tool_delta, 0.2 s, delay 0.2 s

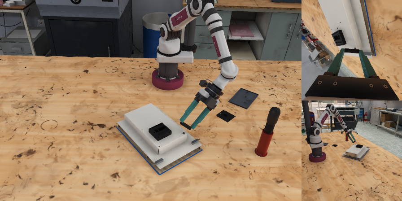R 148 709 814, -59 74 -31, 77 64 5, 48. Camera 815, 0 60 80, 100 0 0

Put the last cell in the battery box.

R492465513482522483490
